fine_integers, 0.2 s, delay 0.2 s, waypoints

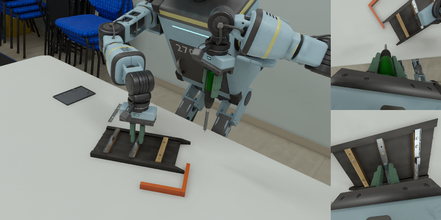R 541 84 802, 0 0 -100, 48 -88 0, 17. L 431 266 1014, 0 0 -100, -33 -94 0, 31. Base. Camera 1243 707 1461, -70 -51 -50, -63 77 8
54065,8364,80244,30417,7797,-39,1702,43073,26569,101381,-30968,5228,62,3117,0,0,0

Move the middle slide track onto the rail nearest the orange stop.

54070,8348,79774,30419,7794,-29,1702,43058,26560,101473,-30907,5224,-4,0,-4,-34,0
